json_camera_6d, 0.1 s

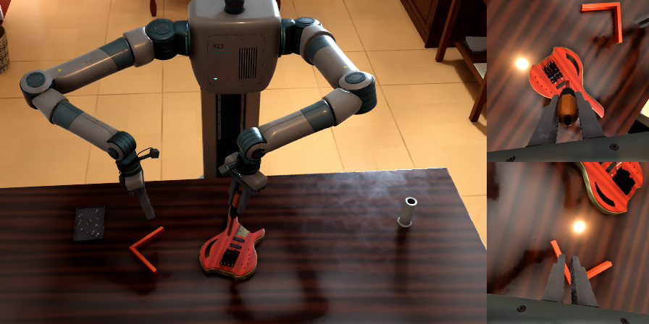R -299 163 1895, 25 82 52, 20 49 -85, 11. L -20 129 1778, -18 69 71, -70 -59 40, 28. Base. Camera 1547, 3 -72 -69
{"right": {"position": [-0.299, 0.163, 1.895], "rotation": [0.949, -0.314, 0.039, 0.196, 0.486, -0.851], "gripper": 0.011}, "left": {"position": [-0.020, 0.129, 1.778], "rotation": [-0.692, 0.423, -0.585, -0.700, -0.591, 0.401], "gripper": 0.028}, "base": [0.000, 0.000, 0.000]}

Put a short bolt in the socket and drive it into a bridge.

{"right": {"position": [-0.337, 0.158, 1.913], "rotation": [0.904, -0.352, 0.243, 0.383, 0.417, -0.824], "gripper": 0.011}, "left": {"position": [-0.010, 0.139, 1.788], "rotation": [-0.700, 0.472, -0.536, -0.713, -0.504, 0.487], "gripper": 0.000}, "base": [0.000, 0.000, 0.000]}
